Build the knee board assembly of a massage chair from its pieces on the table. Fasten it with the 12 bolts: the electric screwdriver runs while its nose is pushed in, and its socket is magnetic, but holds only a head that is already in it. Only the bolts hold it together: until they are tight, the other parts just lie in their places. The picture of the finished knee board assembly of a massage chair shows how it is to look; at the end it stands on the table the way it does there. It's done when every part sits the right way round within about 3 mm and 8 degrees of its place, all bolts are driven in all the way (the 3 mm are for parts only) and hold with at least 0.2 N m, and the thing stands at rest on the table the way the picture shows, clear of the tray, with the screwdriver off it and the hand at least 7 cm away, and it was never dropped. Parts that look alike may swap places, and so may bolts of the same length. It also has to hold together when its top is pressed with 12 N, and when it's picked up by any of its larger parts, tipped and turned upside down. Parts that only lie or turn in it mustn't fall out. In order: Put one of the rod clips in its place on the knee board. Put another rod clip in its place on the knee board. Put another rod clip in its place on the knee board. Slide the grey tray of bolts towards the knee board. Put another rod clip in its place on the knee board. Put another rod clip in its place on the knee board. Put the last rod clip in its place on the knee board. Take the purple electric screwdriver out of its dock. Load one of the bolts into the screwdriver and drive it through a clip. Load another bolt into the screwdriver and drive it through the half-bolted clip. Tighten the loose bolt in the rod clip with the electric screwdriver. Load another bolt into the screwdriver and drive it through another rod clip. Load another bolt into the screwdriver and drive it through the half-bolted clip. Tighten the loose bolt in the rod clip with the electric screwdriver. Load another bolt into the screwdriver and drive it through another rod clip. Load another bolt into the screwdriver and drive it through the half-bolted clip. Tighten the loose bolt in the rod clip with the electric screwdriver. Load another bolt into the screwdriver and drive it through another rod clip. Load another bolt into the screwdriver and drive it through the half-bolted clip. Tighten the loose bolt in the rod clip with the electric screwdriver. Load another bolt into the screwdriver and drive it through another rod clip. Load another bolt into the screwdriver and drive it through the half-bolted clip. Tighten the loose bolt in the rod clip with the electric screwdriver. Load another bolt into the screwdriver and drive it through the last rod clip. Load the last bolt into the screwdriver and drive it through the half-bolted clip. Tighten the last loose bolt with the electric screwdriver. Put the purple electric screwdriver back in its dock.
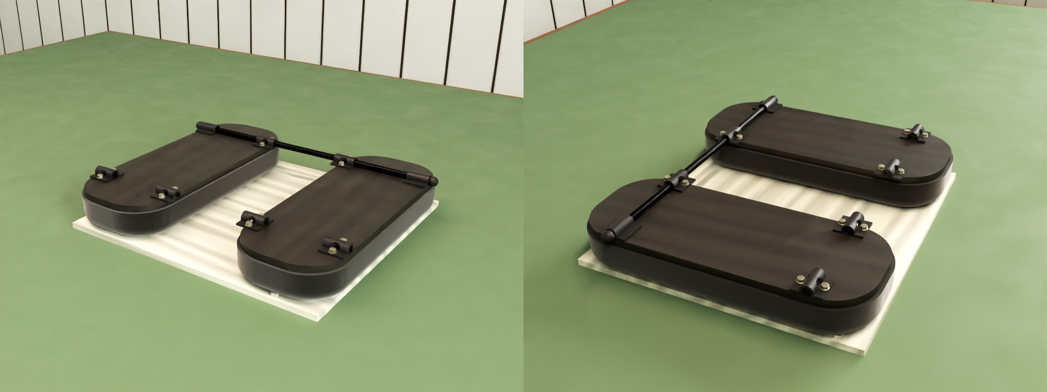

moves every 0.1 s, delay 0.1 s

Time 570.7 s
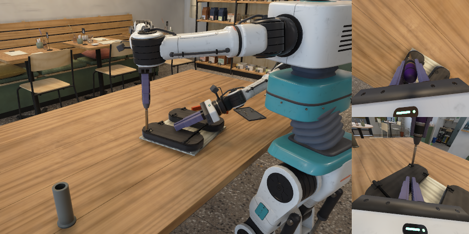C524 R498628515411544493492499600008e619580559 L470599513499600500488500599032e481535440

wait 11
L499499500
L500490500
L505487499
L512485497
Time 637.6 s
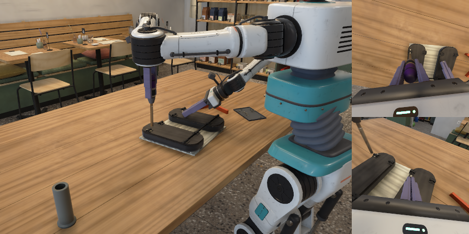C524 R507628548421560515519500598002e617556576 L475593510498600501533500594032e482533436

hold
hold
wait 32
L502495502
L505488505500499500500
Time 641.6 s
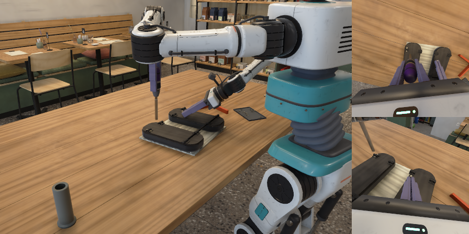C524 R507628548421559515519500598002e617556575 L482586518498600500522500598032e481532447

L533494541500484500500
L533498539500483499500e505499543
L531500537501484500500
L530502535501485500500
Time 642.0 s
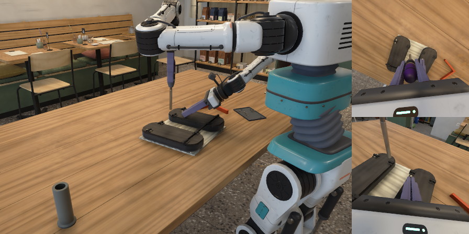C524 R507628548421559515519500598002e617556575 L497584535499600499497501600032e483531466

L525505530500487500500
L519509523500491499500
L513511515501495499500
L506511508501498500500
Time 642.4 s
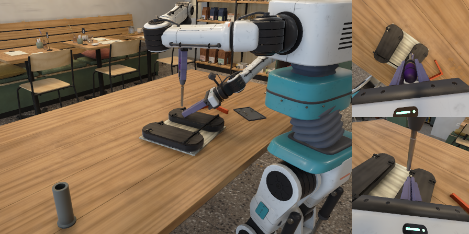C524 R507628548421559515519500598002e617556575 L507587547499600499480501598032e486533478

L502508504
hold
hold
hold
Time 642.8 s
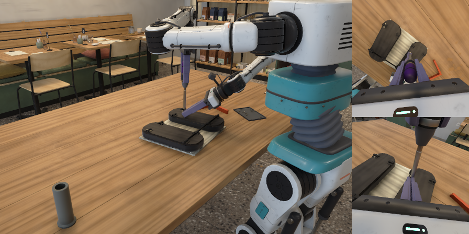C524 R507628548421559515519500598002e617556575 L508590549499600500479500598032e487534478

hold
hold
L499500500
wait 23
L498500500
L495501500
L494503499
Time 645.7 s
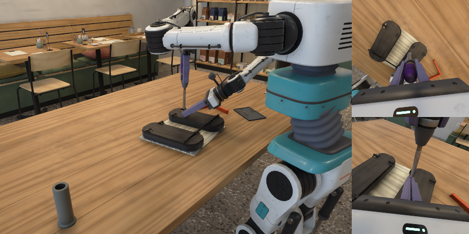C524 R507628548421559515519500598002e617556575 L507590548499600500480500598032e486534478

L496504499
L498504500
L499503501
L499502501
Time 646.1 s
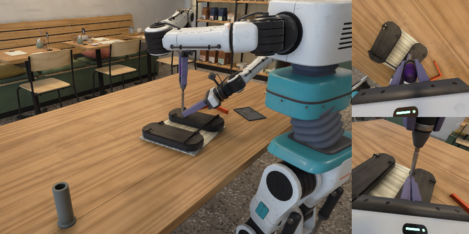C524 R507628548421559515519500598002e617556575 L506592548499600500479500598032e486535477

L500501500
L499501500
L498501500
hold
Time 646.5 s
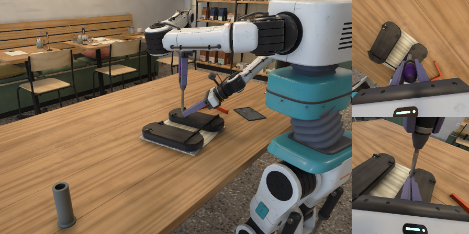C524 R507628548421559515519500598002e617556575 L506592548499600500480500598032e486535477

L499500499
L500500499
L502500499
L502500500499498500500
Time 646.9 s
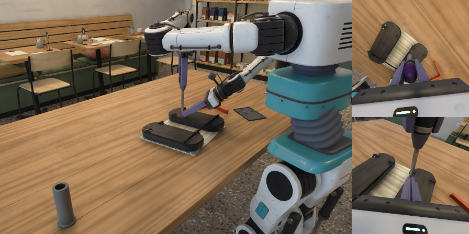C524 R507628548421559515519500598002e617556575 L506592548499600500479499598032e486536476

L501500501499494499500
L500500502499491499500
L499500503500489499500
hold
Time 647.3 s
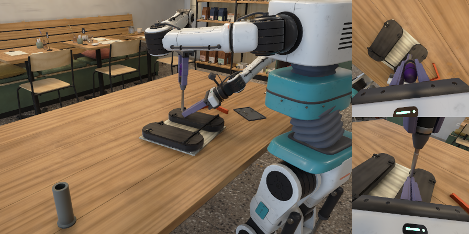C524 R507628548421559515519500598002e617556575 L506592548498600499468501595032e487536478

L499500501501502500500
L498500500501510500500
L496500499501516499500
L497501499501517500500
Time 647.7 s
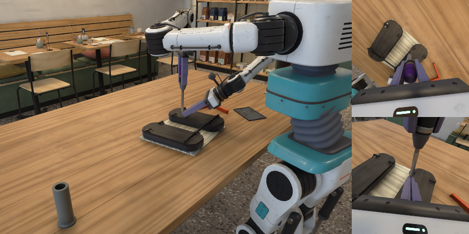C524 R507628548421559515519500598002e617556575 L505592548500600500479500598032e486536477

L500501500500514501500
L501501501
L501501501500495501500
L500500500500490500500
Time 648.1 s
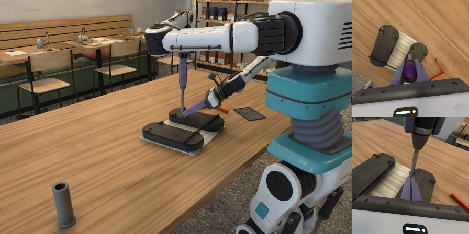C524 R507628548421559515519500598002e617556575 L506593548499600500488500599032e486536477

L500499500500494500500
L500499500500498500500
hold
hold
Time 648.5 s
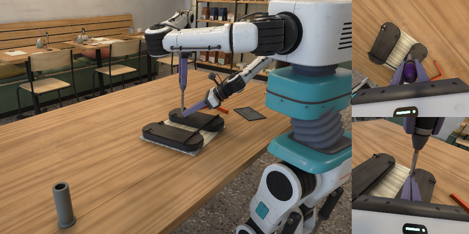C524 R507628548421559515519500598002e617556575 L506593548499600500483500598032e486536477

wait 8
R502507501500500498514
R502507501500500498507
hold
R502507501499501498500
hold
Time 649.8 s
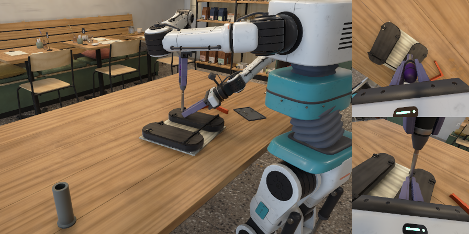C524 R507628549421559515519500598007e617556575 L506592548499600500482500598032e486536477

L499500501
hold
hold
hold
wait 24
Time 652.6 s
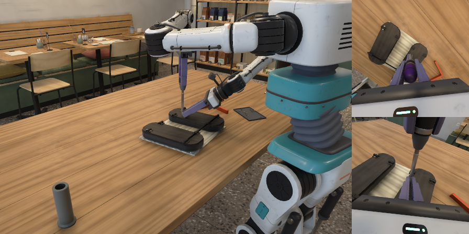C524 R507628548421559515519500598007e617556575 L506592548499600500482500598032e486536477

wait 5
L499496500
L498489498
L493484493
L480488482
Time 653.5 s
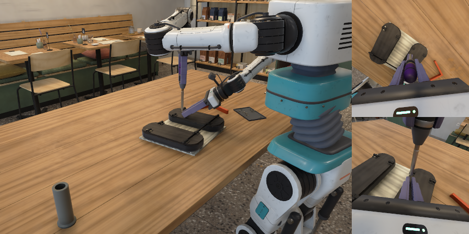C524 R507628548421559515519500598007e617556575 L505589547499600500483500598032e486535476

L470494473e489494469
L467500468
L469504470
L474507476
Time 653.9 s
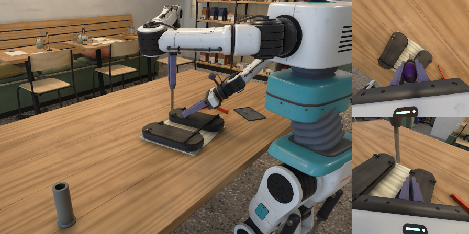C524 R507628548421559515519500598007e617557576 L493588536499600500482500598032e482533465

L481510483
L490511491
L496510496
L499505499
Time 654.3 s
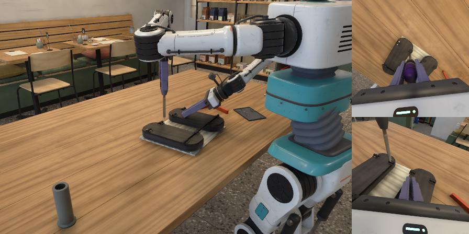C524 R507628548421559515519500598007e617556576 L486593529499600500483500598032e481535455

hold
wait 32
L498501500
L496503499
L495505498
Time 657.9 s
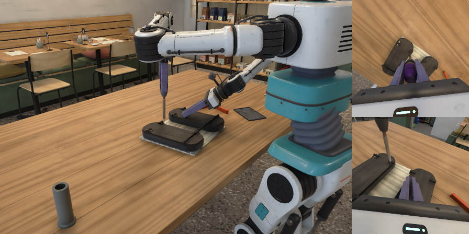C524 R507628548421559515519500598007e617556576 L486593529499600500483500598032e481536455

L497506499
L498505500
L499504500
hold
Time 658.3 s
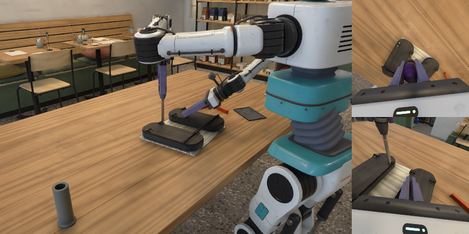C524 R507628548421559515519500598007e617556576 L485596528499600500482500598032e481536454

L500502500
L500502500
L500502500
hold
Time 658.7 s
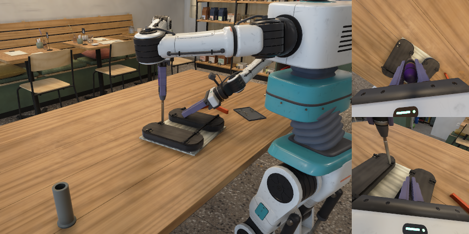C524 R507628548421559515519500598007e617556576 L485597528499600500482500598032e481537454

hold
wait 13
L499500500
L499501499
hold
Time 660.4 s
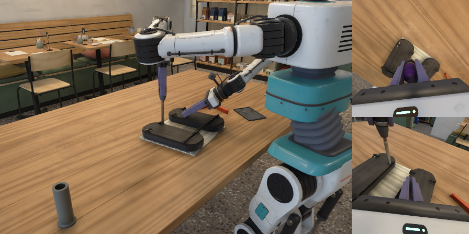C524 R507628548421559515519500598007e617556576 L485597528499600500482500598032e481537454

L499501500
L500502501
hold
hold
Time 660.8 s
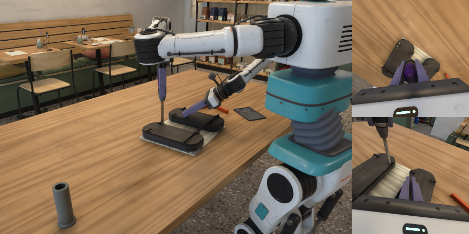C524 R507628548421559515519500598007e617556576 L485597528499600500482500598032e481537454

hold
hold
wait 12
L500501502
L501501503
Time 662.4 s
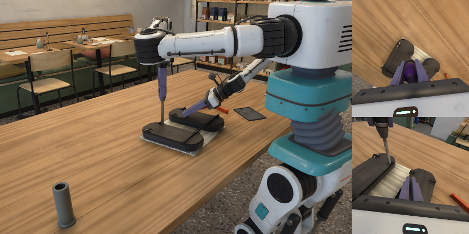C524 R507628548421559515519500598007e617556576 L485597528498600500482500598032e481537454

L502501504
L501500502
L500500500
L500500498
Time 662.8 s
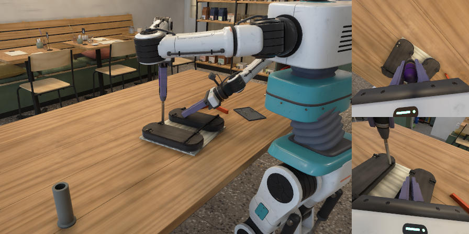C524 R507628548421559515519500598007e617556576 L485598529498600499482501598032e481537455

L499500497
hold
L498500500
L497500501
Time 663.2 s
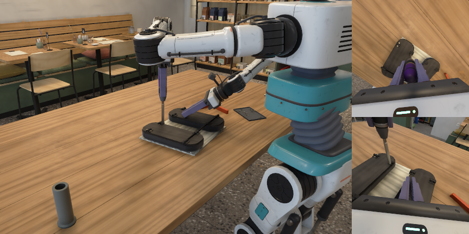C524 R507628548421559515519500598007e617556576 L485598528499600500482499598032e481537453

L496500502
L498501502
L501501502
L502501502
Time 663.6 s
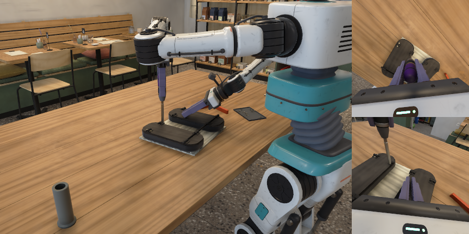C524 R507628548421559515519500598007e617556576 L485598528499600499482501598032e481537455

L502501502
L501500501
L499500500
L499500499
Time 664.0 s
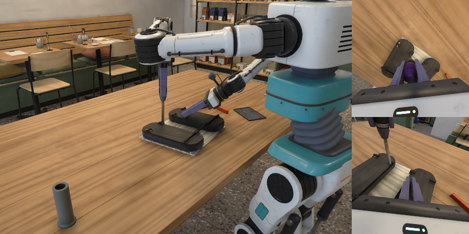C524 R507628548421559515519500598007e617556576 L485598529498600499483501598032e481537455

hold
hold
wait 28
L500501501
L500503501
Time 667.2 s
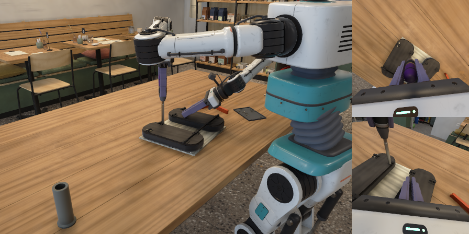C524 R507628548421559515519500598007e617556576 L485598528498600500482500598032e481537454

L500504500
L499505500
L499505500
hold
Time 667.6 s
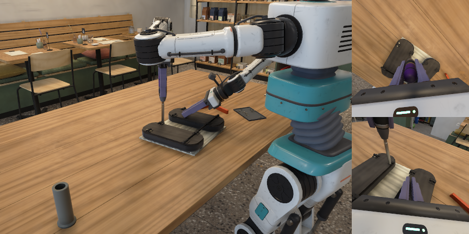C524 R507628548421559515519500598007e617556576 L485598528498600500482500598032e481537454

hold
hold
hold
hold
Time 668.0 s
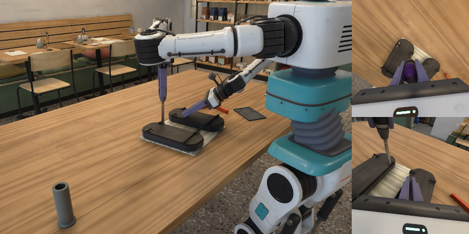C524 R507628548421559515519500598007e617556576 L485598528498600500482500598032e481538454

hold
L499504501
hold
hold
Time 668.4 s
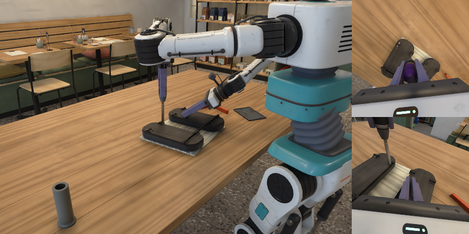C524 R508628548421559515519500598007e617556576 L485598528499600499482500598032e481538455

hold
hold
hold
hold
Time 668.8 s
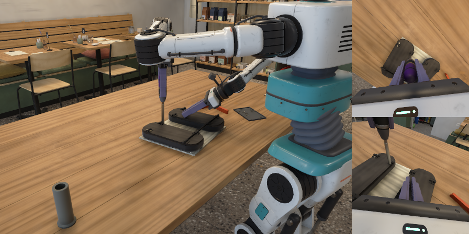C524 R508628548421559515519500598007e617556576 L485598528499600499482501598032e481538455

L499502500
L499499500
hold
hold
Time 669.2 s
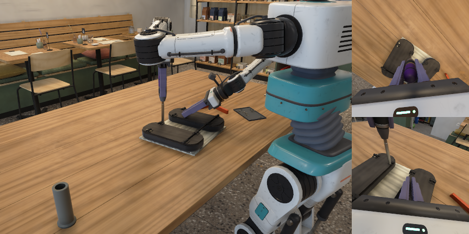C524 R507628548421559515519500598007e617556576 L485598528499600500483500598032e481537454

hold
hold
hold
L499500501
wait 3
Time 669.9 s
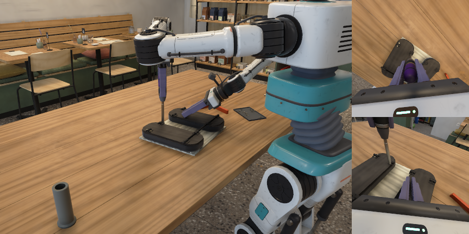C524 R507628548421559515519500598007e617556576 L485598528499600499482500598032e481537454

hold
hold
hold
hold
hold
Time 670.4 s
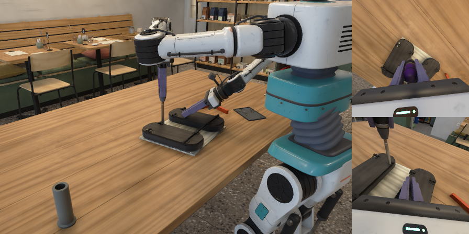C524 R507628548421559515519500598007e617556576 L485598528499600499482500598032e481537455

hold
hold
L499499501
L499493502
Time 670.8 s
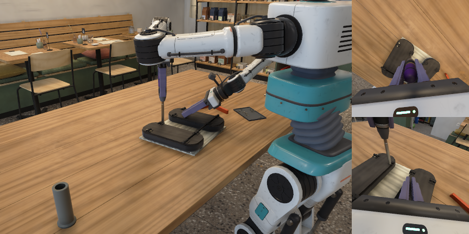C524 R507628548421559515519500598007e617556576 L485598528499600499482500598032e481537455

L498488504
L498487506
L499491506
L499495504
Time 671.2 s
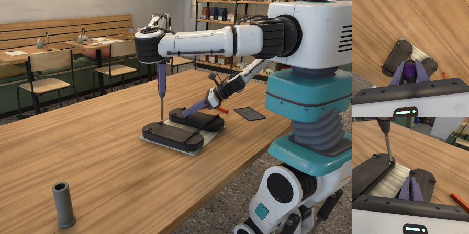C524 R507628548421559515519500598007e617556576 L484593530499600500482500598032e481536457

hold
hold
hold
hold
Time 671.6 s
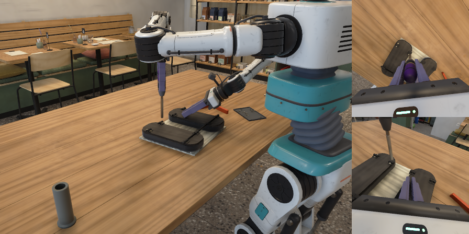C524 R507628548421559515519500598007e617556576 L484593531499600500482500598032e481536457

hold
hold
hold
hold
hold
hold
L500499501
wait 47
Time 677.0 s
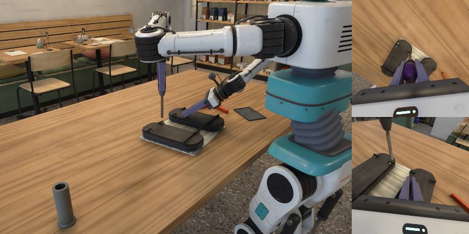C524 R507628548421559515519500598007e617556576 L484593531499600500482500598032e481536457

hold
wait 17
R502504501
R502496501
R504486502499502497500
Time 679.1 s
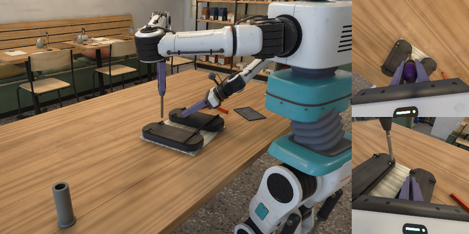C524 R508628548421560515519500598007e617555576 L484593531499600500482500598032e481536457

R513476504499507494500
R524475505497513490500
R528481504495521486500
R528488503493527484500
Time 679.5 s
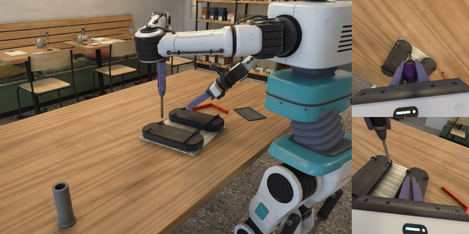C524 R516618550434570526537501593007e615545578 L484593531499600500482500598032e481536457

R528493502492530485500
R527494502491532487500
R526495502489532488500
R525496502488531489500
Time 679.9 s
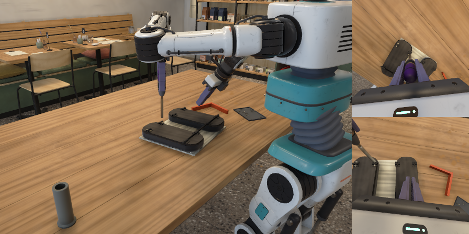C524 R528615551464585538574501567007e608544573 L484593531499600500482500598032e481536457

R525496503487531490500
R525497504486531492500
R524498503486530494500
R524498504485530496500
